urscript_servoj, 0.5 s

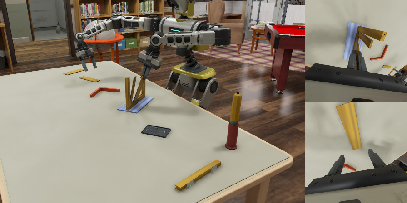R joints 98 68 -118 64 -54 82 66, 432 -457 86, -9 41 -91, -98 -21 0, 71. L joints 100 46 -100 104 -81 66 -98, 469 122 171, 15 -31 -94, 38 -86 35, 5. Torso joints 357. Base. Camera 1366 1156 613, -63 -68 -39, -73 68 0
servoj([1.7075, 1.1902, -2.0660, 1.1251, -0.9477, 1.4228, 1.1486]) # right
rq_move(89) # right
servoj([1.7444, 0.7959, -1.7408, 1.8212, -1.4167, 1.1475, -1.7172]) # left
rq_move(244) # left
set_torso([0.357])
set_base([0.000, 0.000, 0.0000])

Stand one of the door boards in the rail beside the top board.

servoj([1.7084, 1.1904, -2.0661, 1.1264, -0.9478, 1.4228, 1.1503]) # right
servoj([1.7381, 0.7707, -1.7403, 1.8063, -1.4226, 1.1418, -1.7062]) # left
rq_move(255) # left
set_base([0.000, 0.000, -0.0002])
